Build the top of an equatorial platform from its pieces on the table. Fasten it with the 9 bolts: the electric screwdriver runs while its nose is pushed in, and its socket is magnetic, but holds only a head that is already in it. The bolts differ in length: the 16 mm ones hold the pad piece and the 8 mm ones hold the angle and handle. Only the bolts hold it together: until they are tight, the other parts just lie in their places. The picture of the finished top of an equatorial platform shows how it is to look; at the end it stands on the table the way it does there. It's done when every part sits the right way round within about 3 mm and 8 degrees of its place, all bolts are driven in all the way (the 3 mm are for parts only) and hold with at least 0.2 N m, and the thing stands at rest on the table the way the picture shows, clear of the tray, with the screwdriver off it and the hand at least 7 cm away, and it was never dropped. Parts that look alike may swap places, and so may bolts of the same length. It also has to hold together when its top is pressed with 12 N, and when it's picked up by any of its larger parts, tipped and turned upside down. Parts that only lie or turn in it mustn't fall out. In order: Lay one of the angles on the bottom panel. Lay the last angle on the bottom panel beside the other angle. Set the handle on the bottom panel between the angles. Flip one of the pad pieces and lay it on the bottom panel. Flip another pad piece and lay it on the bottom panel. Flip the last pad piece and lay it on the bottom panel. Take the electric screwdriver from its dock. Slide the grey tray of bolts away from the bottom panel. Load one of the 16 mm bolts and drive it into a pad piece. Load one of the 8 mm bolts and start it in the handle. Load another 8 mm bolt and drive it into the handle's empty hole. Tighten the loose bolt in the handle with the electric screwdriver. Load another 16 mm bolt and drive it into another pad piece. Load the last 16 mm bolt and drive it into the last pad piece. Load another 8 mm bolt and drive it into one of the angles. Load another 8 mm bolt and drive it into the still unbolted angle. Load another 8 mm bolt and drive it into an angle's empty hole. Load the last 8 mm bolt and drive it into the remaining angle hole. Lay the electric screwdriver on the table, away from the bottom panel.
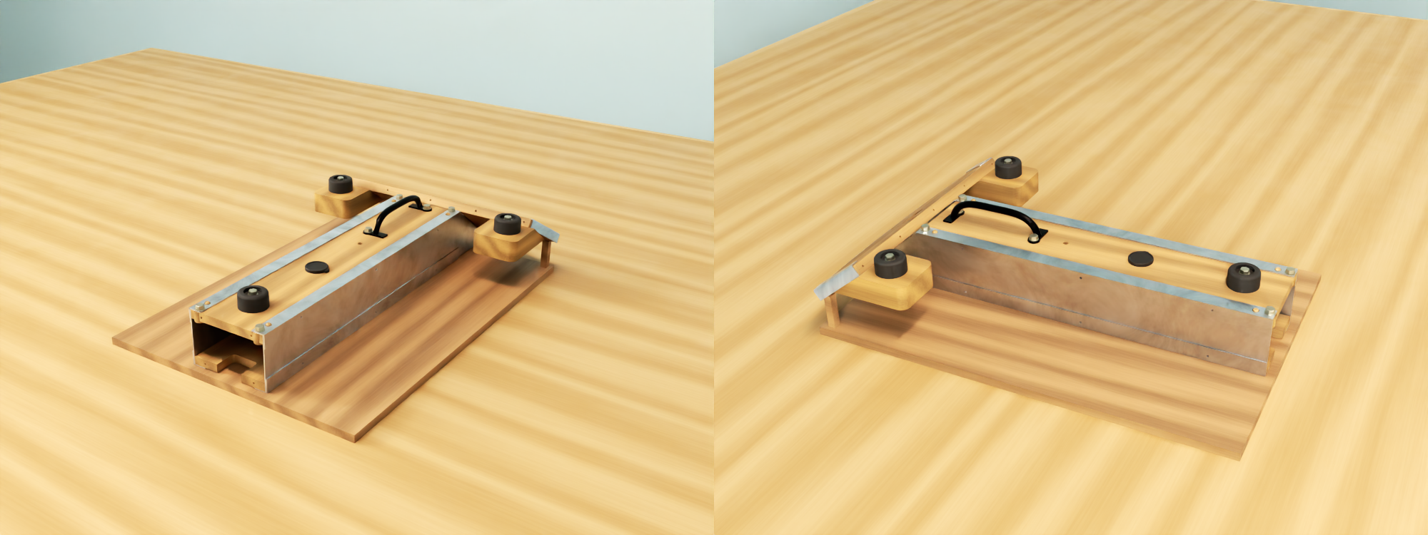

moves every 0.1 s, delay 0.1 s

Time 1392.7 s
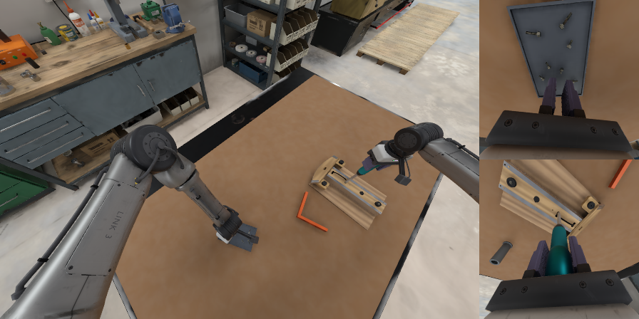C560 R626635321499600501400499499034e644579240 L492684270500600499444499417014e450573296 E500560

hold
R499502499
hold
hold
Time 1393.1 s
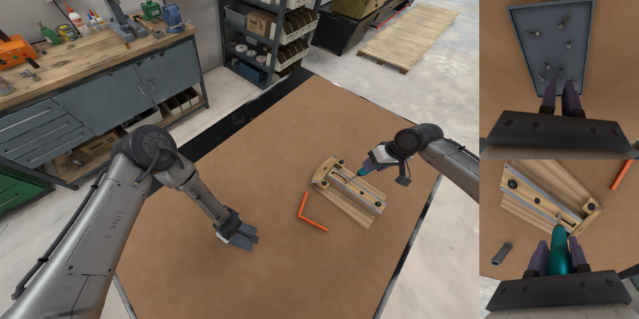C560 R626635321500600501400500499034e645579240 L492684270500600499444499417014e450573296 E500560

R499501499
hold
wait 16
R500503499
R499504499
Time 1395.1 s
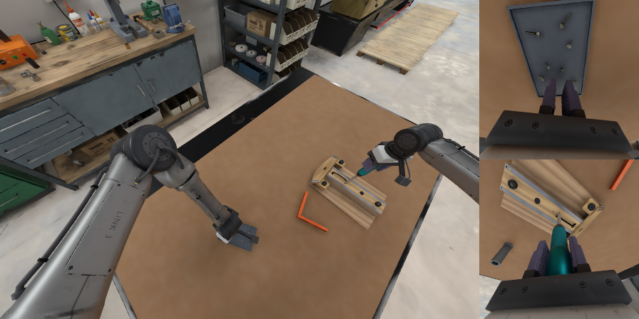C560 R626635320500600501400500499034e644579240 L492684269500600499444499417014e450573296 E500560

R499504499
R499505499
R499505500
hold
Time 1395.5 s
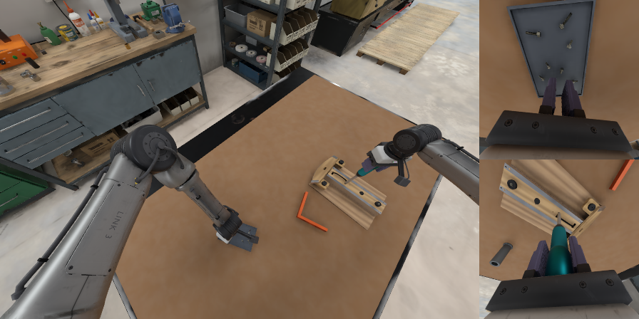C560 R626636320500600500400500499034e644579240 L492684270500600499444499417014e450573296 E500560

hold
hold
R499504499
hold
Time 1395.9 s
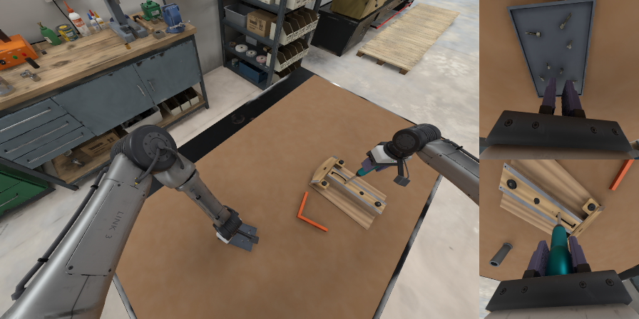C560 R626636321500600500400500499034e644579241 L492684270500600499444499417014e450573296 E500560

hold
hold
R499501499
R499498498
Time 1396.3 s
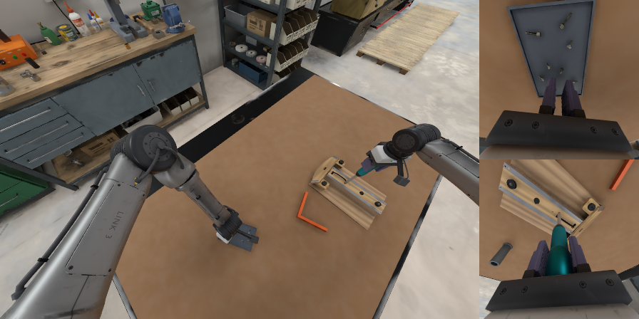C560 R626636321500600500400500499034e644579241 L492684270500600499444499417014e450573296 E500560

hold
hold
R500500500
hold
hold
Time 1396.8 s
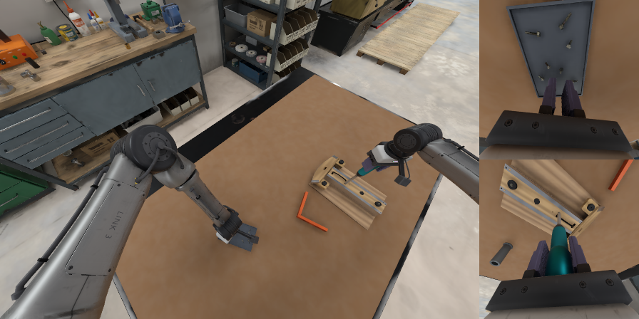C560 R625635320500600500400500499034e644579240 L492684269500600499444499417014e450573296 E500560

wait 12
R500500500
R500498500
R500496500
hold
hold
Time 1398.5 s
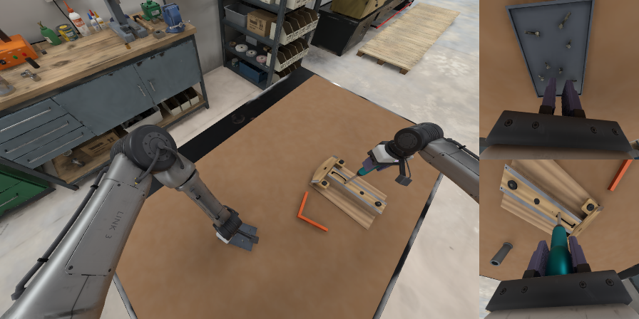C560 R625634320500600500400500499034e645579241 L492684269500600499444499417014e450573297 E500560

hold
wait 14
R500499502
R500499503
R500500503
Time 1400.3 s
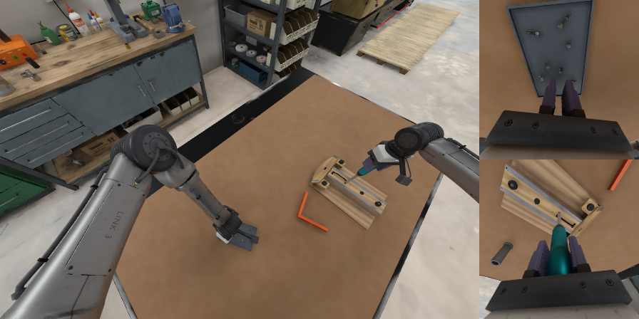C560 R625634321500600500400500499034e644579241 L492684269500600499444499417014e450573297 E500560

R501502502
R501503501
hold
hold
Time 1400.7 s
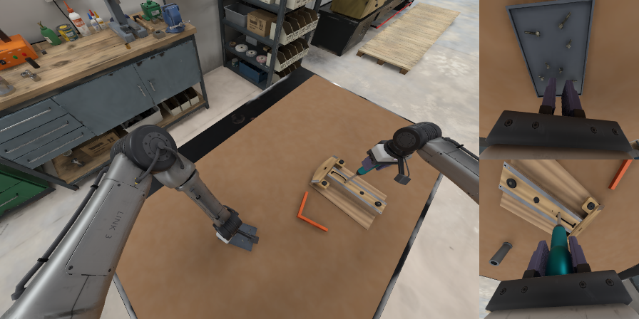C560 R626635321499600500400499499034e644579242 L492684269500600499444499417014e450573297 E500560

hold
hold
hold
hold
hold
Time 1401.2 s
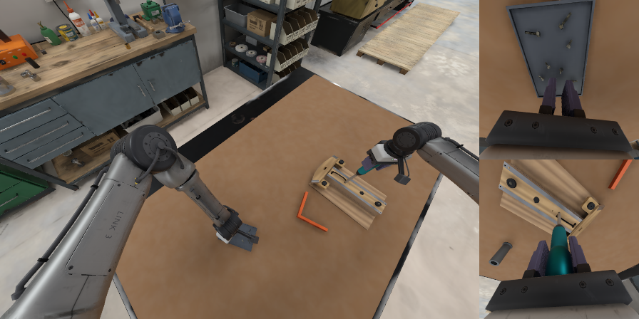C560 R626635322499600500400499499034e644579242 L492684269500600499444499417014e450573296 E500560

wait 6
R500501500
R500503500
R500504500
R500505500
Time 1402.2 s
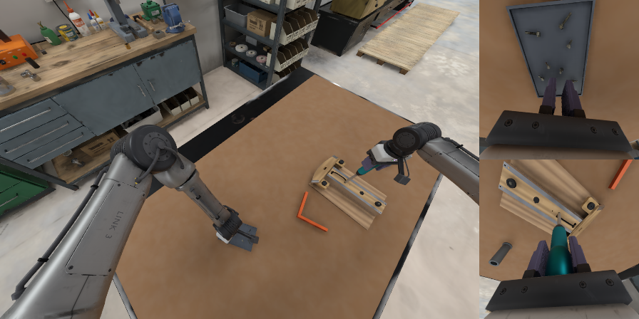C560 R626635322499600500400499499034e644579242 L492684269500600499444499417014e450573296 E500560

R500505500
hold
R499505499
hold
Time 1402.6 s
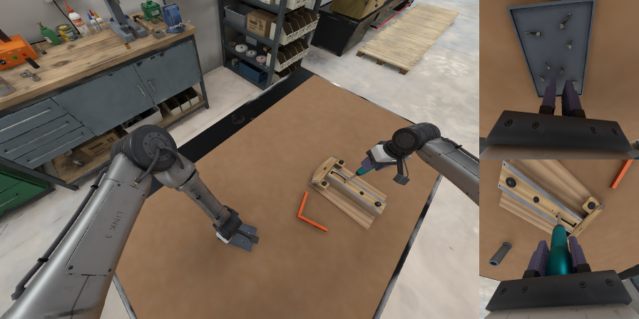C560 R626636322500600500400500499033e644580242 L492684270500600499444499417014e450573296 E500560

hold
R499504500
hold
R500504498500500500500
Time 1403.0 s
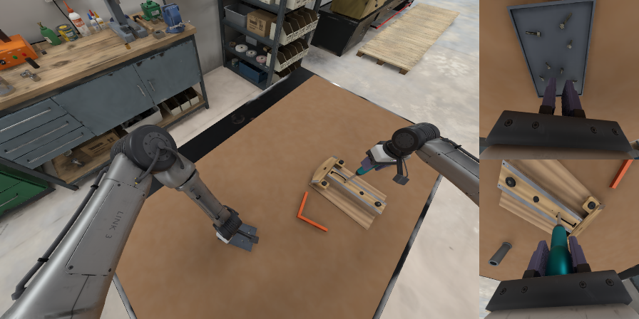C560 R626636322499600500400499499034e644580242 L492684270500600499444499417014e450573296 E500560

R500503498
R500500498
R499498498
R499498498
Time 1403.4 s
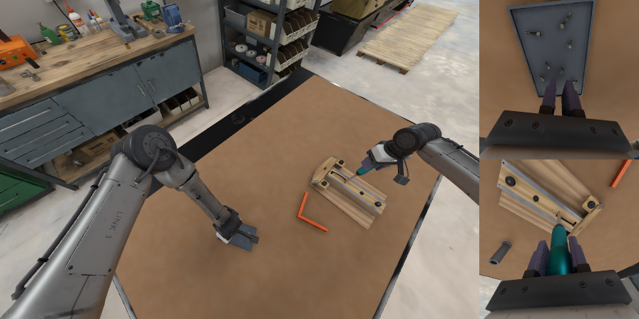C560 R626635322499600501400500499034e644580241 L492684270500600499444499417014e450573296 E500560

hold
hold
hold
hold
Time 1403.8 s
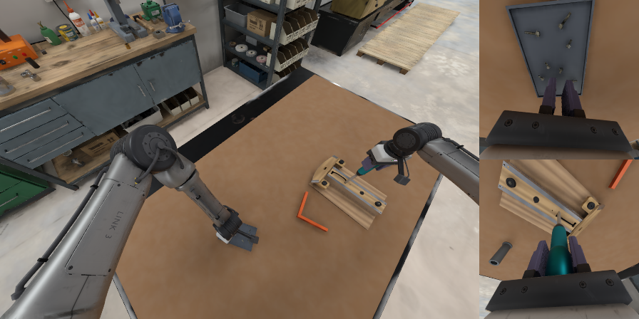C560 R625635321500600501400500499034e644579241 L492684269500600499444499417014e450573297 E500560

R500499500499500500500
hold
hold
hold
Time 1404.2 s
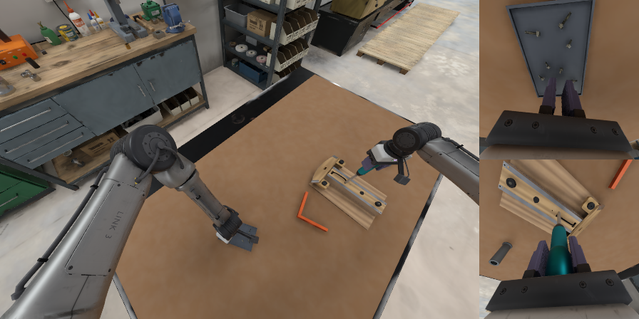C560 R625635322500600500400500499034e644579241 L492684269500600499444499417014e450573296 E500560

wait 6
R501500500
R501502500
R500504500
R500505499
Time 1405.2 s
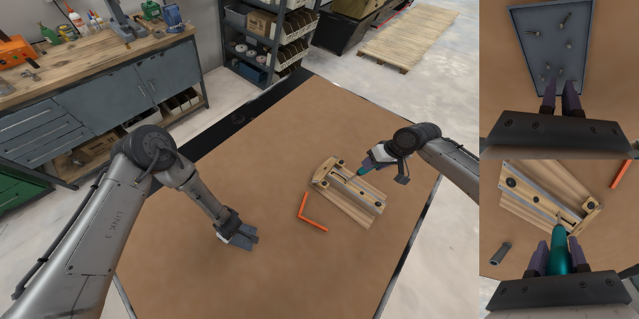C560 R626635322499600500400499499034e644580241 L492684270500600499444499417014e450573296 E500560

R500505499
R500505499
hold
R500505499
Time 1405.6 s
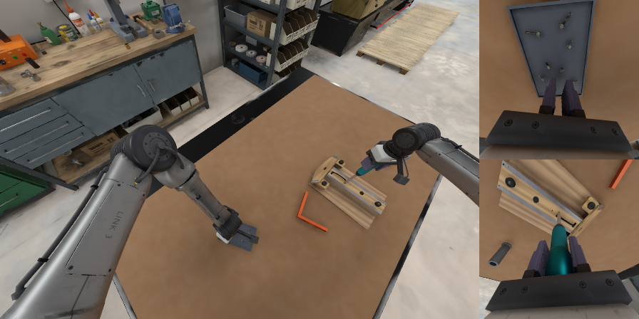C560 R626636322499600500400499499034e644580242 L492684270500600499444499417014e450573296 E500560

hold
hold
hold
hold
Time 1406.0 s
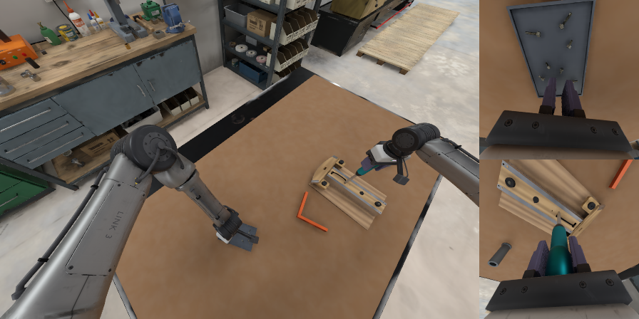C560 R626636322499600500400499499034e644580242 L492684270500600499444499417014e450573296 E500560

R500502498
R501499498
R501498498
R501499499
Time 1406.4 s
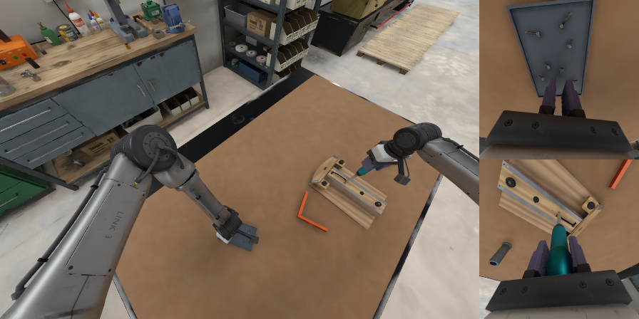C560 R626636322499600501400499499034e644580241 L492684269500600499444499417014e450573296 E500560

hold
hold
hold
hold
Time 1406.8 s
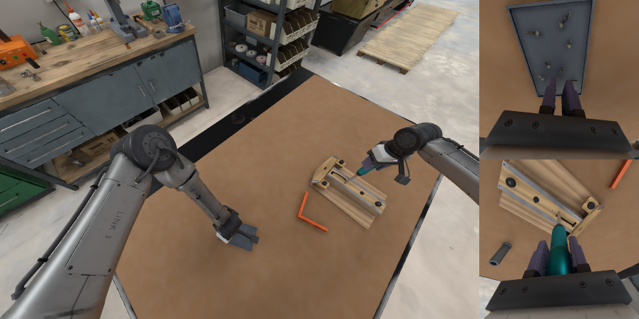C560 R626636322499600501400499499034e644580241 L492684269500600499444499417014e450573296 E500560

hold
hold
hold
hold
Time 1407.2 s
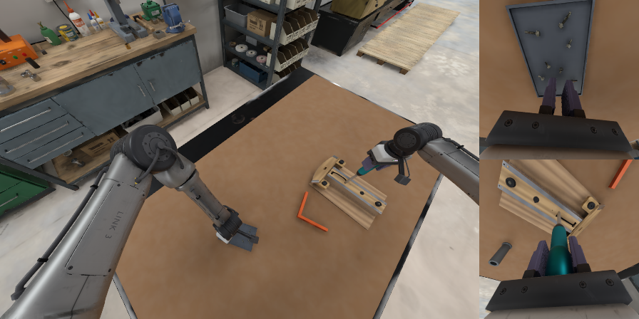C560 R626636322499600501400499499034e644580241 L492684269500600499444499417014e450573296 E500560

hold
hold
hold
hold
hold
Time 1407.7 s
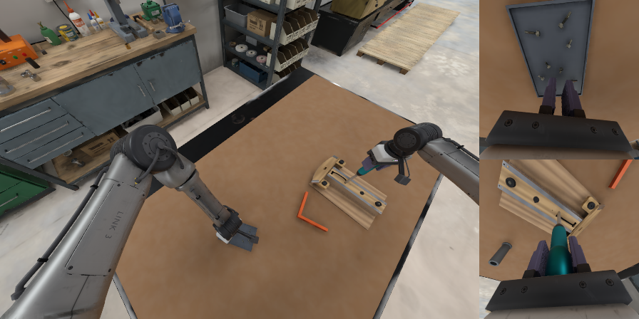C560 R626636322499600501400499499034e644580241 L492684269500600499444499417014e450573296 E500560

hold
hold
hold
hold
R500498499
